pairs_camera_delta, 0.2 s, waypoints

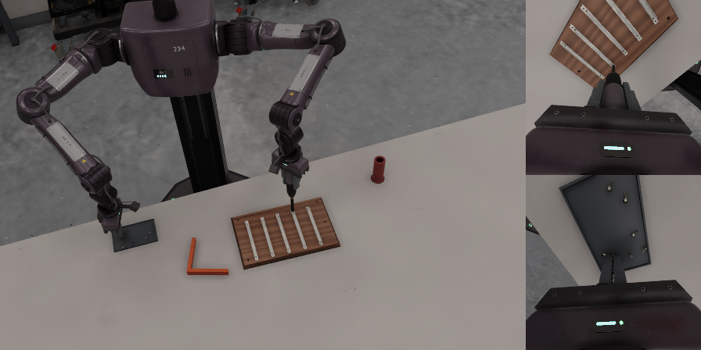R -484 195 1947, 6 66 75, 3 75 -67, 2. L 90 25 1842, 7 67 74, -78 -43 46, 31. Base. Camera 2324, -7 -66 -75

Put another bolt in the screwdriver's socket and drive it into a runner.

R: position x=+0 y=+0 z=+0 grip=-2 | L: position x=+0 y=+2 z=+2 rotation rx=+0.1 ry=+0.0 rz=+0.0 grip=-31 | base forward=+0 left=+0 turn_left=+0.0
